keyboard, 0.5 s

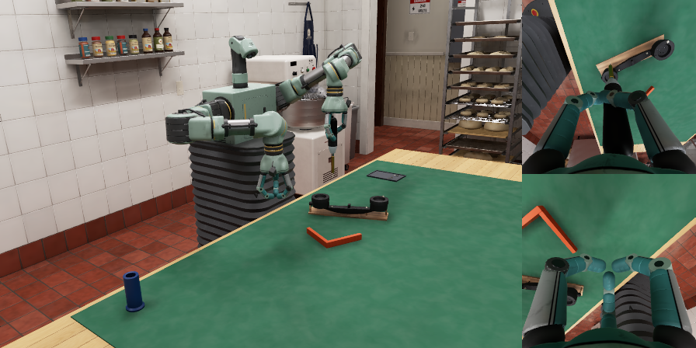R 23 524 1411, 0 100 0, -82 0 57, 11, tips 0 -14 133, 12 7 133, -12 7 132. L 254 395 1690, -3 100 -7, 97 1 -23, 29, tips 0 -9 137, -5 -17 143, -41 3 143. Base. Camera 671, -1 30 95, 100 5 0

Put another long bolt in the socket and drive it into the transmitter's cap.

L> x15 B -1 -37 -0.1
